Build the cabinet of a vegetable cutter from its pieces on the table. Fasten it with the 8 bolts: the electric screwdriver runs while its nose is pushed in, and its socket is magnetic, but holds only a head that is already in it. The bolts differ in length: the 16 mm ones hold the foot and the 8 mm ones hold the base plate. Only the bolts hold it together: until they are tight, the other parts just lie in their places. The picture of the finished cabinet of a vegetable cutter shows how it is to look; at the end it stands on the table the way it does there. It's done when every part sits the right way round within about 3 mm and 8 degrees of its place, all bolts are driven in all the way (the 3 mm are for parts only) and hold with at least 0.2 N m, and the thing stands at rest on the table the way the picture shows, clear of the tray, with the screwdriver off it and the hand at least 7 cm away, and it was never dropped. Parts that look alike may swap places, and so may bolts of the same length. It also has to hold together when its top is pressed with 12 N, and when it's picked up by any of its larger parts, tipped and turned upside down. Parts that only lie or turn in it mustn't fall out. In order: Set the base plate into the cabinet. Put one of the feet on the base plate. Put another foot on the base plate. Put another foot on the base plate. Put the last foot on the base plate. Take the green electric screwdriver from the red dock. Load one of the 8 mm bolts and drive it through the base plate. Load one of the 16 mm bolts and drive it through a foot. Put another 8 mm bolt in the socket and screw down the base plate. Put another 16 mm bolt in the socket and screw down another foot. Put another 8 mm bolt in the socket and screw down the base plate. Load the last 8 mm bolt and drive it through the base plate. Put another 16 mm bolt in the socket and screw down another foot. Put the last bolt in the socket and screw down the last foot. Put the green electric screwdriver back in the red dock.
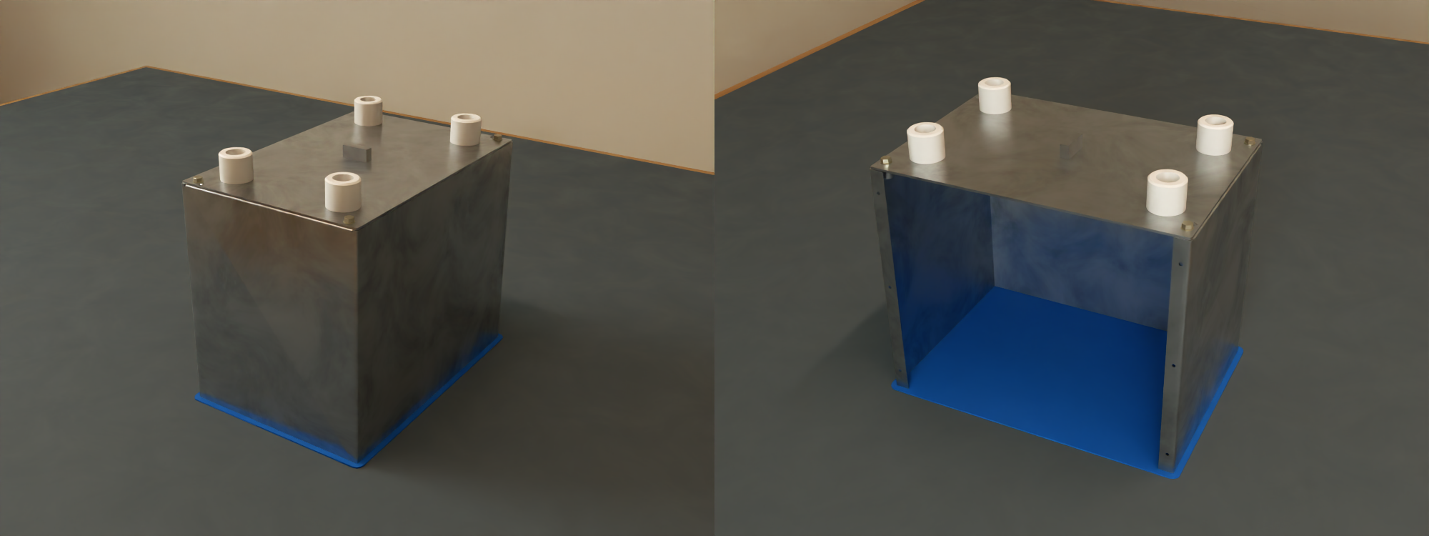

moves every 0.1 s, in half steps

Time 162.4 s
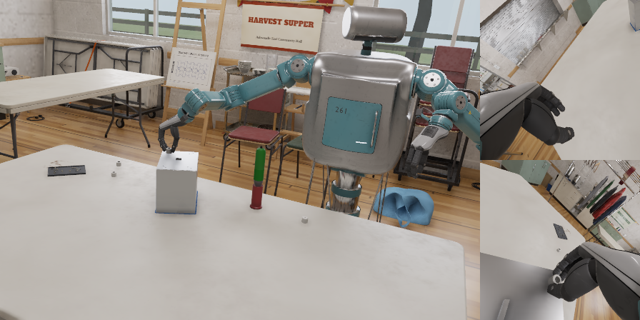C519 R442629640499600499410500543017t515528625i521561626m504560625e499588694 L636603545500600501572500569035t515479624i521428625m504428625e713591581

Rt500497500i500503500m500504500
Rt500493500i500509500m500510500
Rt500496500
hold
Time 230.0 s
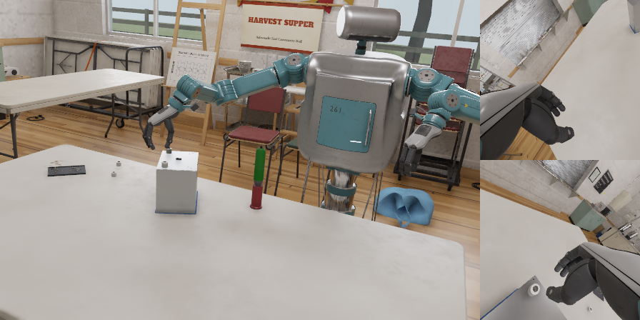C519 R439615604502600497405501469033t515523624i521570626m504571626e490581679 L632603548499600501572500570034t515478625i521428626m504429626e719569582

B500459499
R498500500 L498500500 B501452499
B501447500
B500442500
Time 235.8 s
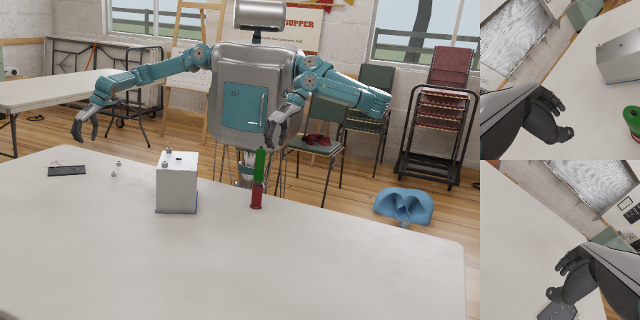C519 R359631660502600498432500426036t515522624i521572626m505573626e397578749 L537603593500600501572500569034t515478625i521428626m504429626e624570626

R537540524502462500500
R535540524500462500500
R535540524500464500500
R537540524500464500500
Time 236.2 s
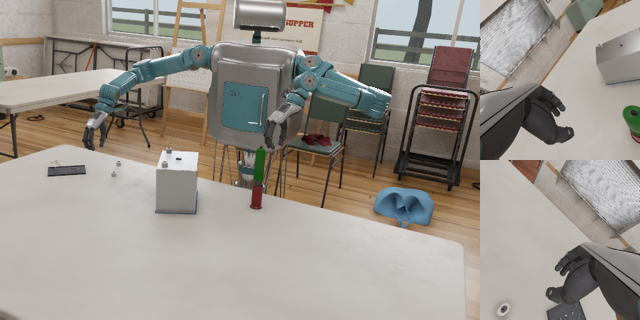C519 R367640665501600499458500409036t515522624i521572626m505573626e397575755 L537603593500600501572500569034t515478625i521428626m504429626e624570626

R539542526500462500500
R539544526500464502500
R539544526500476502500
R537542526
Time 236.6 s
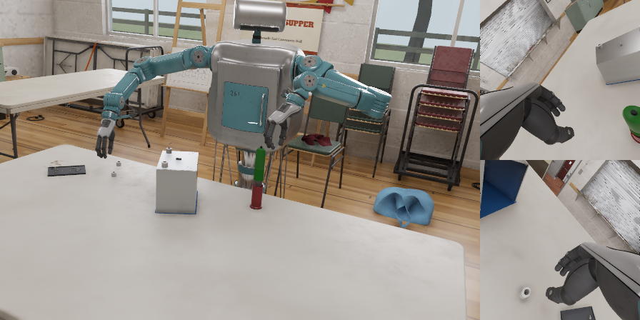C519 R376649671500600499481499402036t515522624i521572626m505573626e397573758 L537603593500600501572500569034t515478625i521428626m504429626e624570626

R526528519
hold
R502502500
hold
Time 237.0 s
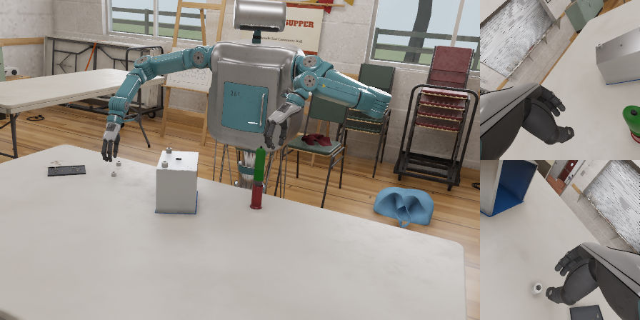C519 R379653673500600499481499402036t515522624i521572626m505573626e398572760 L537603593500600501572500569034t515478625i521428626m504429626e624570626

hold
hold
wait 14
R500512502
R502532504
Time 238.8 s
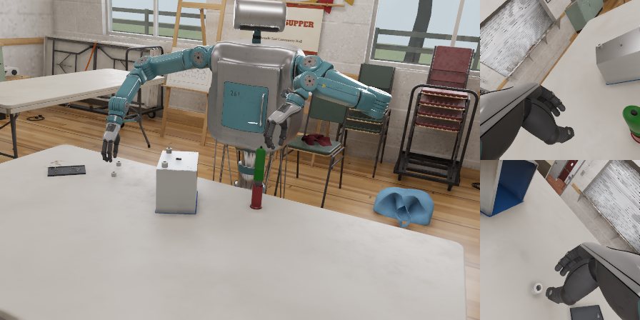C519 R379654673500600499481500402036t515522624i521572626m505573626e398573760 L537603593500600501572500569034t515478625i521428626m504429626e624570626

R504548504
R504550502
R504544502
R502538502
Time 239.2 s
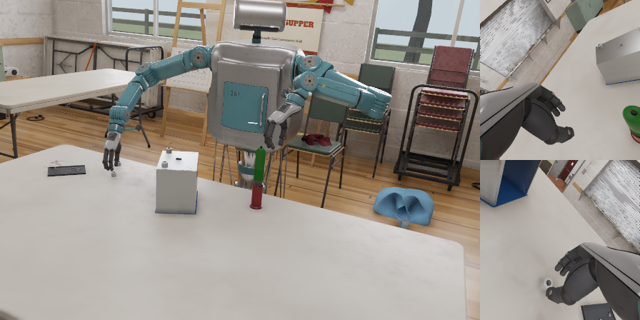C519 R380664674500600500481500402036t515522624i521572626m505573626e400581758 L537603593500600501572500569034t515478625i521428626m504429626e624570626

R500532500
R500528498
R500520500
hold
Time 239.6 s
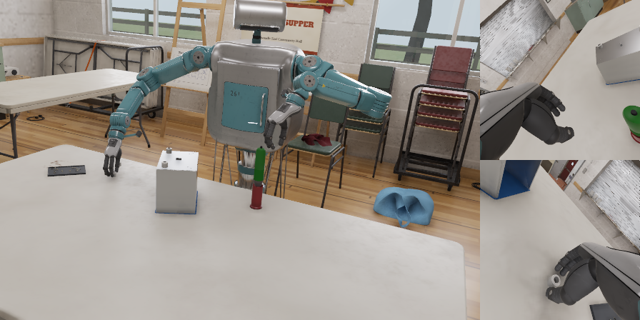C519 R380670674500600499481500402036t515522624i521572626m505573626e402585757 L537603593500600501572500569034t515478625i521428626m504429626e624570626

hold
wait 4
Rt500505500i500494500m500494500
hold
Rt500505500i500493500m500494500
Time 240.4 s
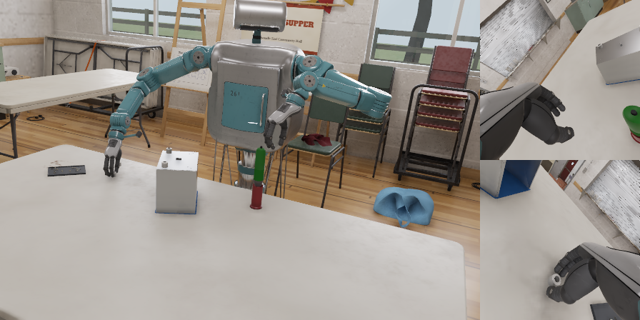C519 R380670674500600499481500402031t515524624i521569626m505570626e402585757 L537603593500600501572500569034t515478625i521428626m504429626e624570626

Rt500504500i500493500m500494500
Rt500504500i500494500m500494500
Rt500504500i500493500m500494500
Rt500504500m500494500
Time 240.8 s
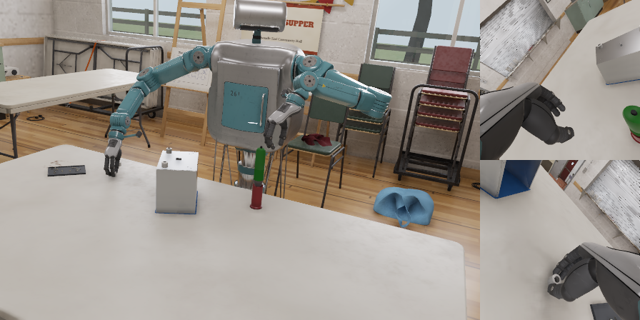C519 R380670674500600499481500402017t515529625i521561626m505561626e402585757 L537603593500600501572500569034t515478625i521428626m504429626e624570626

Rt500499500i500498499m500494500
Rt500502499i500495498m500499499
Rt501508498i499493498m500499498
hold
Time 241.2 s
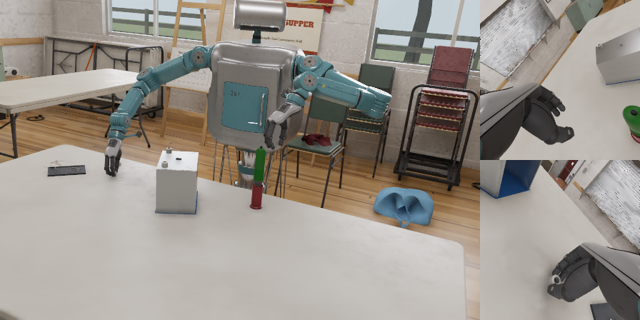C519 R380670674500600499481500402016t515528625i521559626m505559625e402585757 L537603593500600501572500569034t515478625i521428626m504429626e624570626

Ri500495499
hold
hold
hold
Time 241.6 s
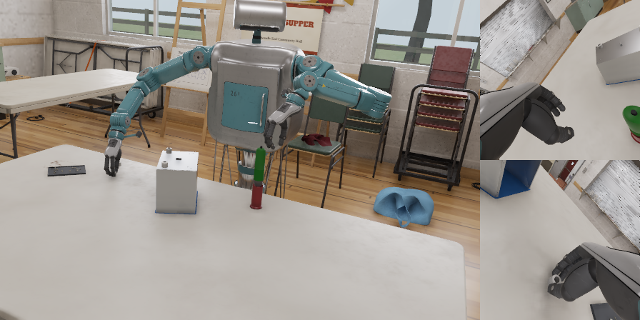C519 R380670674500600499481500402015t515529625i522559626m504559625e402585757 L537603593500600501572500569034t515478625i521428626m504429626e624570626

hold
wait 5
Rm500499500
hold
hold
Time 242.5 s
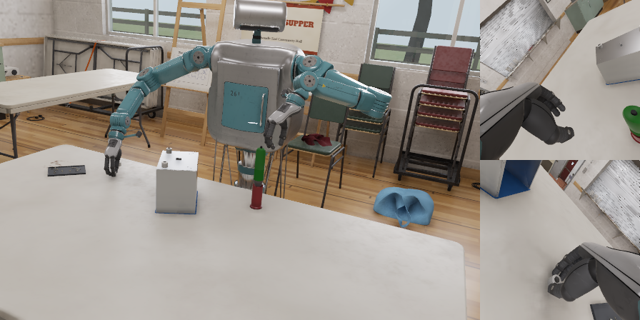C519 R380670674500600499481500402015t515529624i522559626m504559625e402585757 L537603593500600501572500569034t515478625i521428626m504429626e624570626

hold
hold
hold
Ri499494498
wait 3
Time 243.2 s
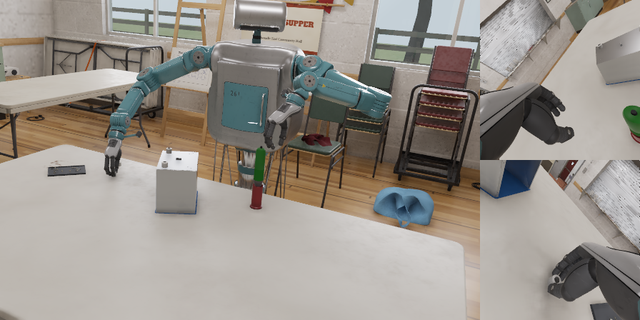C519 R380670674500600499481500402015t515529625i522559626m504559625e402585757 L537603593500600501572500569034t515478625i521428626m504429626e624570626

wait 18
Rt502507498
hold
hold
hold
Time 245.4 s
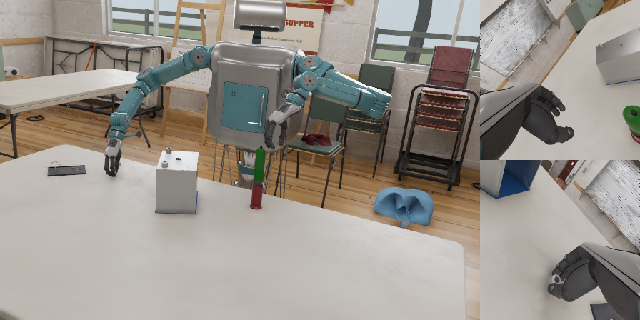C519 R380670674500600499481500402015t515529624i522559626m504559625e402585757 L537603593500600501572500569034t515478625i521428626m504429626e624570626

hold
Rt501507499
R500498500 Lt500501500i500499500m500499500
R500482500 L490494503509498509500
R502462500 L481490506518494518500
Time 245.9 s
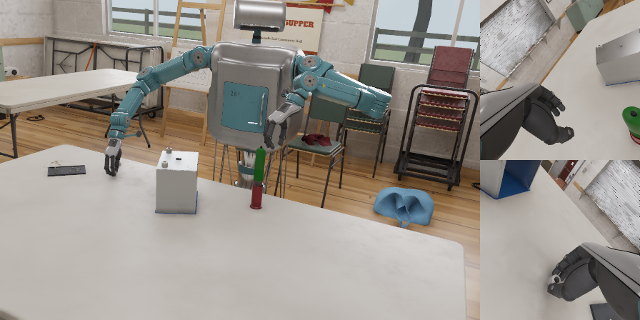C519 R380668674500600499481499402015t515529625i522559626m504559625e401584757 L536603593498600503572500570036t515479625i521428626m504428626e624570626

R509446495500500496500 L475488509523492524500
R519440488497502490500 L471486509523492526500
R538440478494504481500 L469486509523492526500
R555444468491504473500 L469488509525492527500
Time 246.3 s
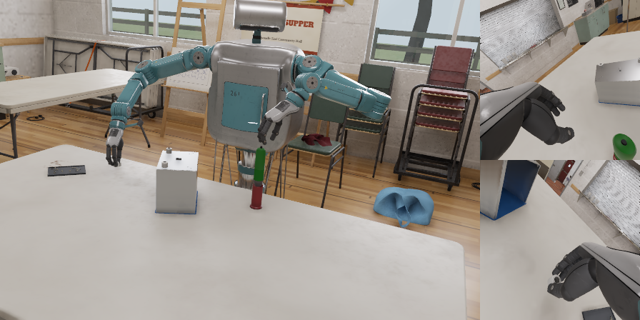C519 R385656671507600497480499402015t515529625i522559626m504559625e399576759 L529600596480596519567499574036t515479625i521427626m504428626e623571626

R562446461491504469500 L469486509525492527500
R562446461491504469500 L471488509523492528500
R562446461489504469500 L471488509521492530500
R564446461488504467500 L471488511521492530500
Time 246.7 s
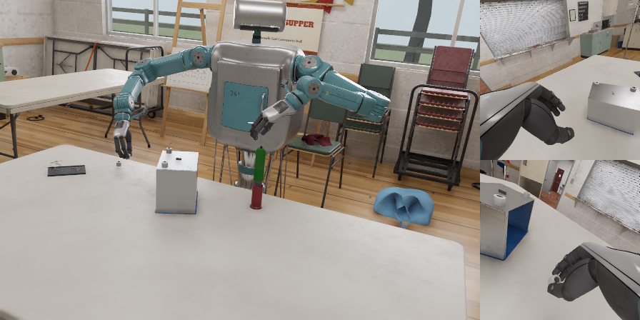C519 R397646664526596490477497403015t515529625i522559626m504559625e398575759 L523597598462587532564499577036t515479625i521427626m504428626e623573627

R566448462490504467500 L471488511523492530500
R564448461491504469500e499508490 L469488509523492530500
R564448461489504469500 L469490509521492530500
R564450463489504469500t500507498 L469490511519492530500
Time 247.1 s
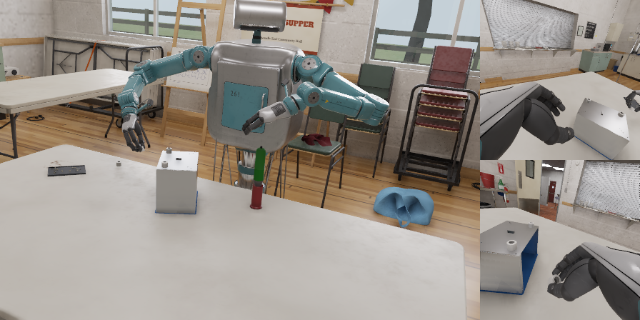C519 R413633654550585481472495404015t515529625i522559626m504559625e398577757 L515593601440568544558499581036t515479625i521427626m504428626e623577628

R564450463488504467500 L469490513519492530500
R564448461488504467500 L469490513519492530500
R564448459491504469500 L469490511520492532500
R566448460491504469500 L469490511520492532500
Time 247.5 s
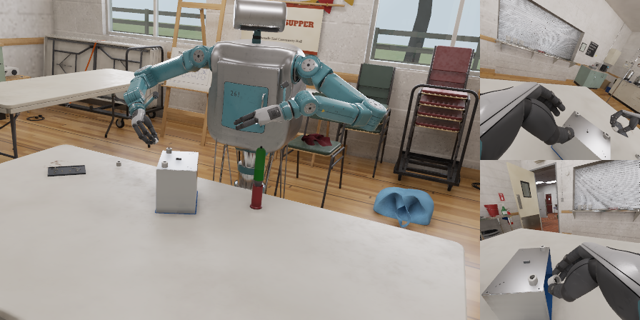C519 R426623646565571474468494405015t514529624i522559626m504559625e399583753 L508590604427549547554499584036t515479625i521427626m504428626e622582630

R568448460489504469500t502507499 L469492513519492530500
R568448460489504469500 L469490513517492530500
R566450462489504469500 L467490514518492532500
R568450464491504469500 L467492512518492532500e477542515
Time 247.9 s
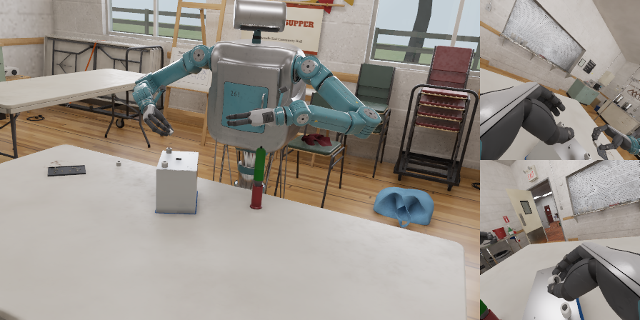C519 R443609637580550466464495407015t515529625i522559626m504559625e402591747 L500587607414520548548499587036t515479625i521427626m504428626e619591633

R568450464491504469500 L469494511515492530500
R566450462489504469500 L473494511513492527500
R566452460489504469500 L483496508508496517500
R568450460489506469500
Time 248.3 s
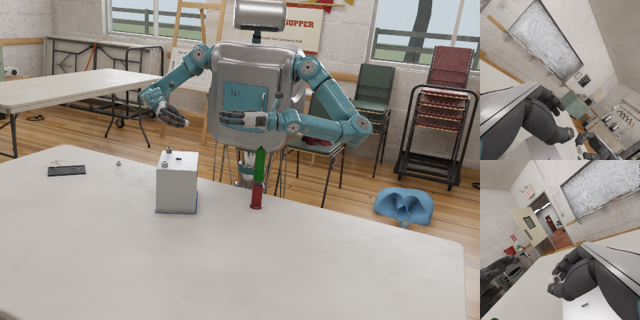C519 R458598628588528461461497408015t515529625i522559626m504559625e409601738 L494585609410499544544499590036t515479625i521427626m504428626e614599636

R568450460491506469500
R566450462491504469500
R557456470491504473500t501507498
R546468477494504479500
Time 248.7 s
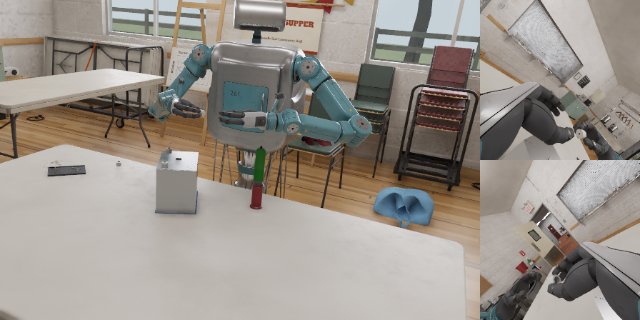C519 R471586620590505457457499410015t515529625i522559626m504559625e422614728 L494585609410499544544499590036t515479625i521427626m504428626e614599636

R527482487497502488500
R509494495
hold
hold
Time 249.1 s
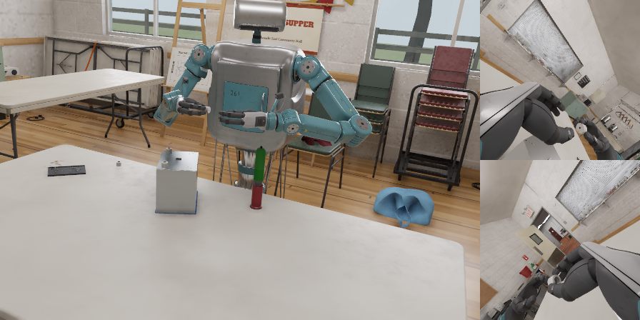C519 R475584618590500456456500410015t515529624i522559626m504559625e427617725 L494585609410499544544499590036t515479625i521427626m504428626e614599636

hold
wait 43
Rt500507499
hold
Rt500507498i499495498
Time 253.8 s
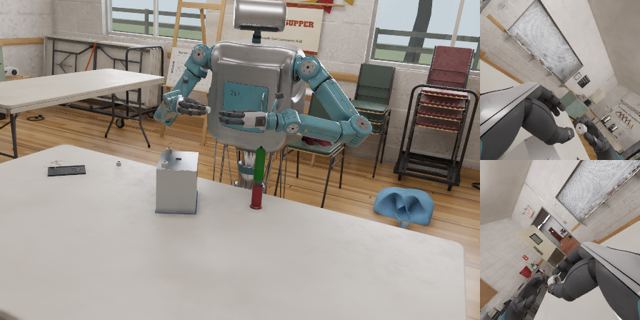C519 R475584619590500456456500410015t514529625i522559626m504559625e427617725 L494585609410499544544499590036t515479625i521427626m504428626e614599636

Rt501507498
hold
Ri500495499
hold
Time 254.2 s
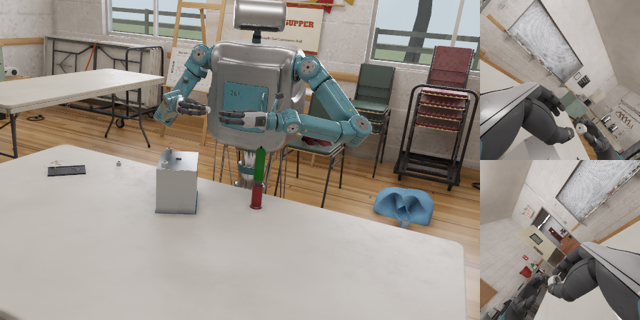C519 R475584619590500456456500410015t514529624i521559626m504559625e427617725 L494585609410499544544499590036t515479625i521427626m504428626e614599636

hold
hold
hold
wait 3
Rt502507498
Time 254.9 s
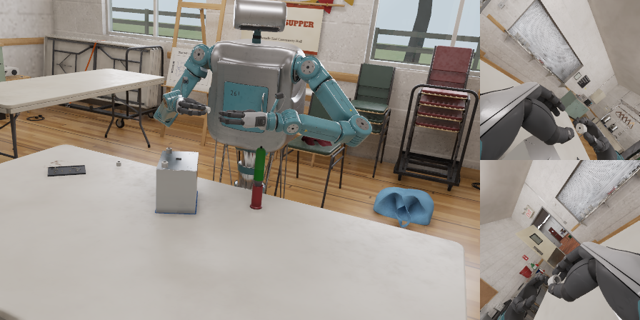C519 R475584619590500456456500410015t514529624i522559626m504559626e427617725 L494585609410499544544499590036t515479625i521427626m504428626e614599636

hold
Ri499494498
Rt501507499
hold
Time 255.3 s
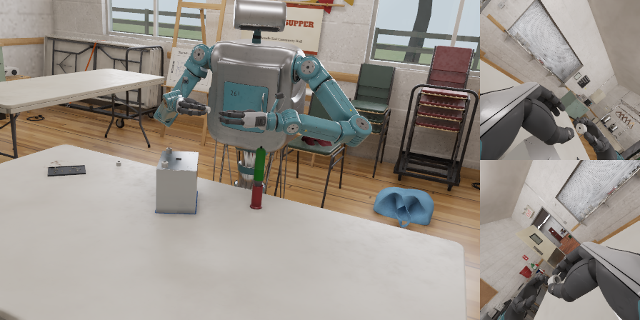C519 R475584619590500456456500410015t515529624i521559626m504559626e427617725 L494585609410499544544499590036t515479625i521427626m504428626e614599636

hold
hold
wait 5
B500502500
B500507500
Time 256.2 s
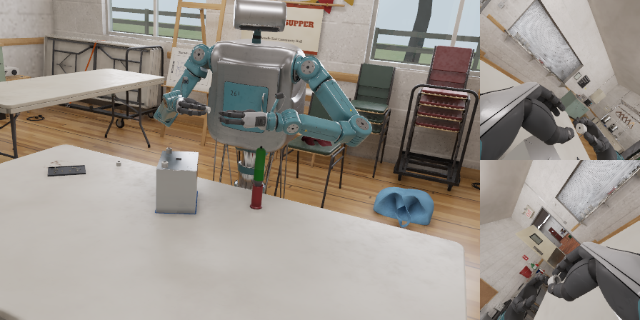C519 R475584618590500456456500410015t515529625i521559626m504559626e427617725 L494585609410499544544499590036t515479625i521427626m504428626e614599636

B500514500
B500523500
B500531500
B499538500
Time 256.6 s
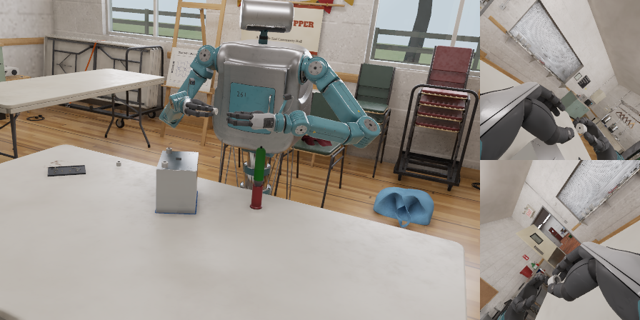C519 R483584614590500456456500410015t515529625i521559626m504559626e436617721 L503585605410499544544499590036t515479625i521427626m504428626e622599632

B499545500
B500551500
B500556500
L502500498 B499560501
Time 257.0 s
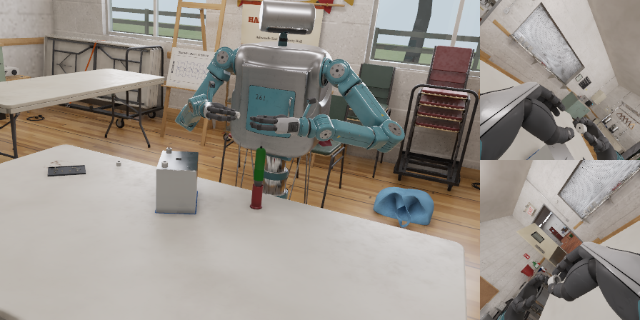C519 R500584606590500456456500410015t515529625i521559626m504559626e456617711 L520585596410499544544499590036t515479625i521427626m504428626e643599622

B499564501
B499566500
B500568500
B500569500
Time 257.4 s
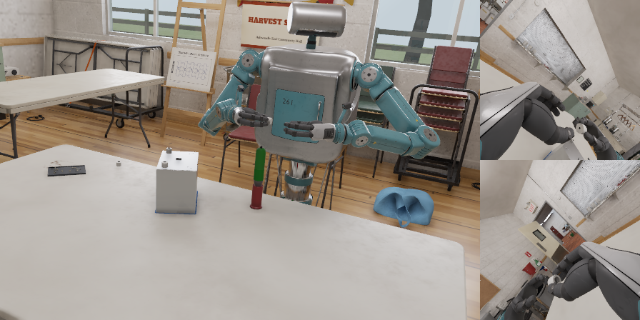C519 R530584592590500456456500410015t515529625i521559626m504559626e482617698 L550585582410499544544499590036t515479625i521427626m504428626e669599610

Ri500495498 B499569500
B499567500
B500565500
B500562500
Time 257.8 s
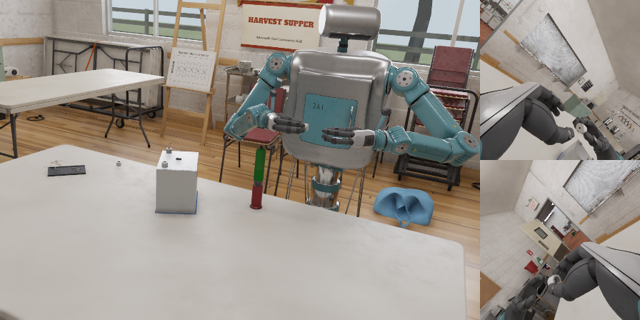C519 R558584579590500456456500410015t515529625i522559626m504559626e509617685 L577584569410499544544499590036t515479625i521427626m504428626e697599597

B499558500
B499553500
B499548500
B500541501
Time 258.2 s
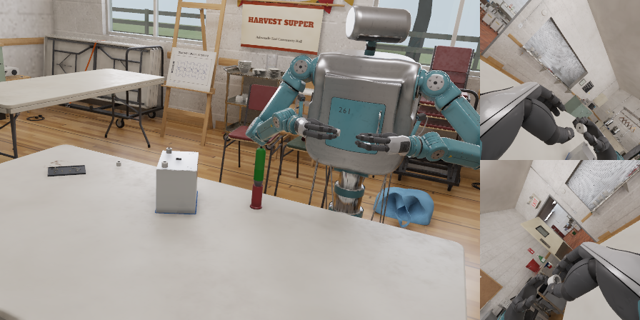C519 R579584569590500456456500410015t515529625i522559626m504559626e531617675 L599585559410499544544499590036t515479625i521427626m504428626e718599586

B500534501
B500527500
B500519500
B500511500
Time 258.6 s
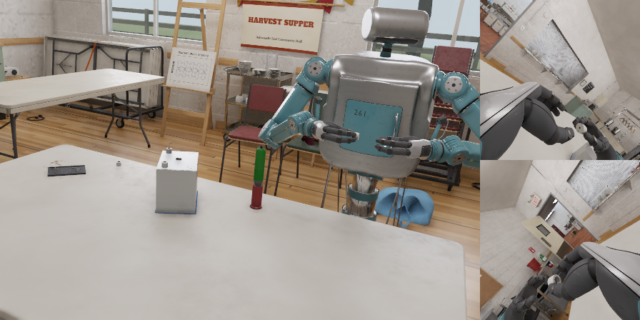C519 R591584563590500457457500410015t515529625i522559626m504559626e543617669 L611585553410499544544499590036t515479625i521427626m504428626e730599581

hold
hold
hold
hold
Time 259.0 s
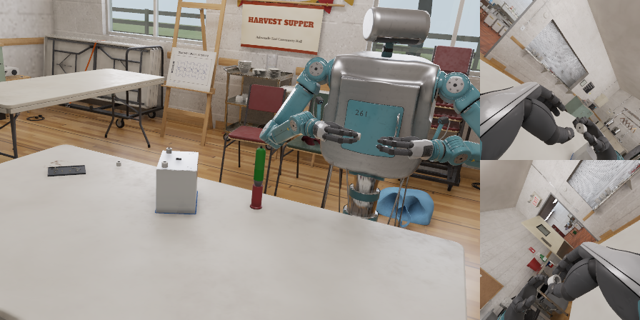C519 R591584563590500457457500410015t515529625i522559626m504559626e543617669 L611585553410499544544499590036t515479625i521427626m504428626e730599581

hold
hold
hold
hold
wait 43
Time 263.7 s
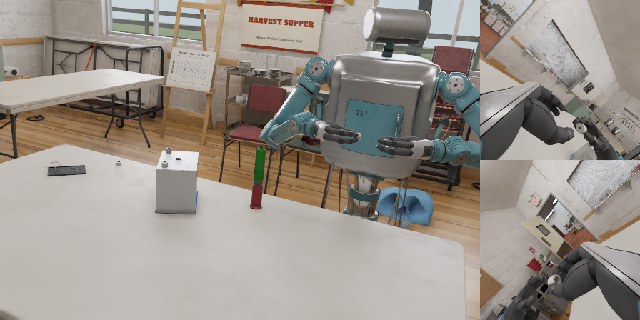C519 R591584563590500457457500410015t515529625i522559626m504559626e543617669 L611585553410499544544499590036t515479625i521427626m504428626e731599581

R491502505504502502500 L506502497497502494500
R470506519511508505500 L517504494492504485500
R449512532517514506500 L527508489487506475500
R434518541523518510500 L531508489485508470500
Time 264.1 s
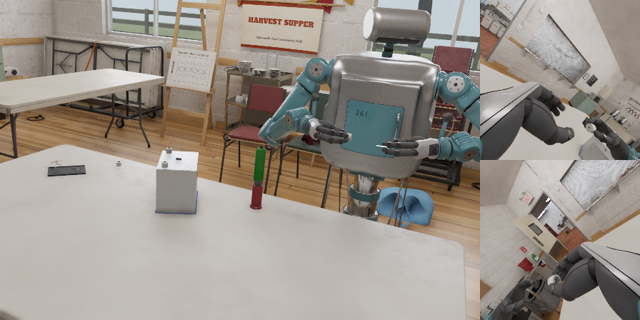C519 R585585566587506452452505413015t515529625i522559626m504559626e542616674 L614586552412511546546499589036t515479625i521427626m504428626e734593578

R425520547527520511500m500498499 L531508487482508468500
R423520549527520511500 L533508486482508468500
R423518549527520511500 L533510486482508468500
R423516549527522511500 L533510486483508470500
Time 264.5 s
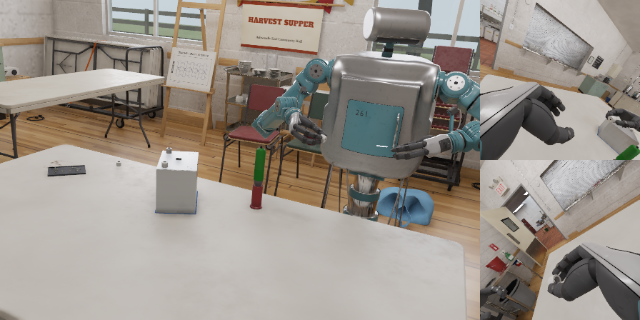C519 R567591577577525441437519425015t515529625i522559626m504559625e535611686 L623589549422540548552499585036t515479625i521427626m504428626e738584575

R423516547527522511500i499495499 L531510487481508470500
R421518547527520511500 L531510489480508468500
R420520545527520511500 L531510489480508468500
R425520547527520511500 L531510489479508470500
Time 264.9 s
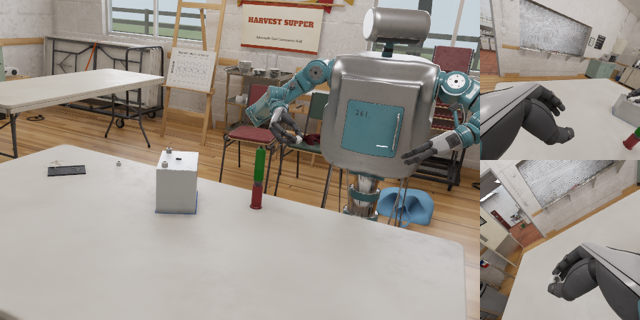C519 R550596587565543437424527440015t515530625i521560626m504559625e529602696 L630593546436563545557499582036t515479625i521427626m504428626e740578573

R427518546529522511500 L533510488479508470500
R427518546529522511500t500507498 L531510489479508470500
R425518547527522511500 L529512491479508470500
R423520547527520511500 L529512491479508470500
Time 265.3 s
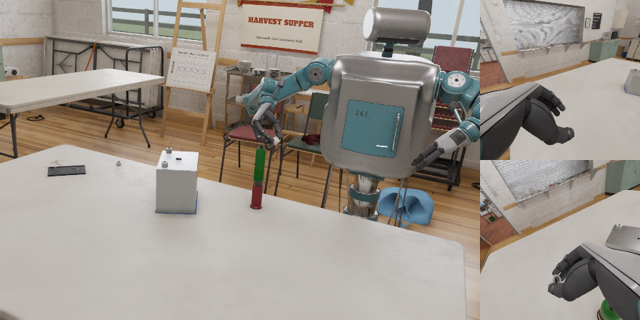C519 R533600598551560438414531460015t515530624i521560626m504559625e524593704 L637596543455581536562499579036t515479625i521427626m504428626e740574572

R423522547527520511500 L529512491479508472500
R424522545527522511500 L531512489477508472500
R424520543529522511500 L531512489477508472500
R424518543529520511500 L529512491477508472500
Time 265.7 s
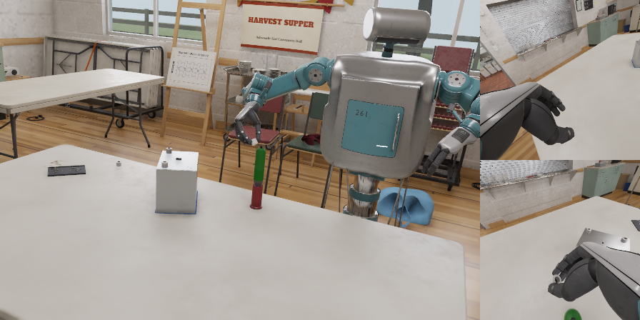C519 R516605607537576446407531480015t514530624i521560626m504559625e522587708 L645599540474594523566500575036t515479625i521427626m504428626e740571571

R424518543527520511500e485462508 L529514491475508473500
R424520545527522511500 L529514491475508473500
R424520545527522511500 L529512491477508472500
R422520543527522511500 L527512491479506476500
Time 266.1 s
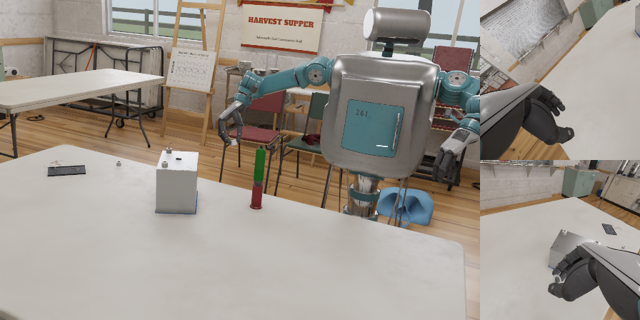C519 R501609616525586456404526498015t514530624i521560626m504559625e519580709 L651602538492599509570499571036t515479625i521427626m504428626e740570571

R422520543529520511500 L519510494484504482500
R424518543529520511500 L510506499491502491500
R424518543528522513500e479452490
R424520543528522513500
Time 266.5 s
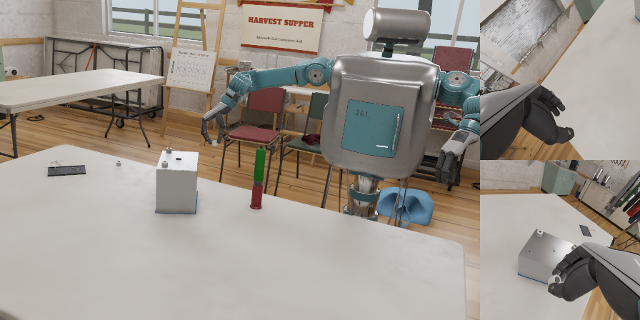C519 R482615627510596474403516520015t514530624i521560626m504559625e515571707 L654603537500600501571499570036t515479625i521427626m504428626e741569571

R424522543527520511500
R422520543527520511500e487482475
R428518542525520511500t501507498
R443518532521516510500i500494498 L500500500
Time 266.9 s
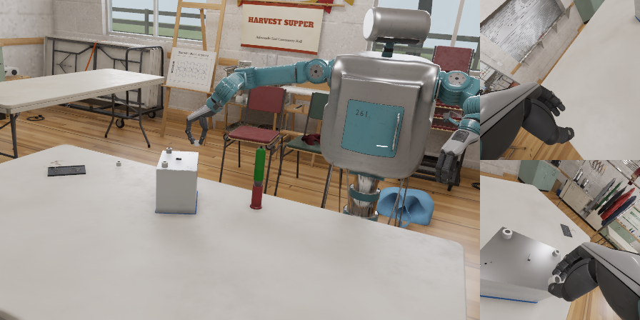C519 R466619637501600492407503536015t515530624i521560626m504559625e512567702 L654603537500600501571499570036t515479625i521427626m504428626e741569571

R462516520515512506500
R483508508
R496502502
hold
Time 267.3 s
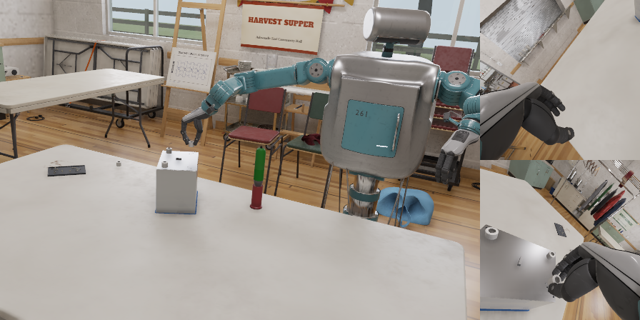C519 R462620639499600497408500539015t515530624i522559626m504559625e512571700 L654603537500600501571499570036t515479625i521427626m504428626e741569571

hold
hold
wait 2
R500500500502500500500t502507499
hold
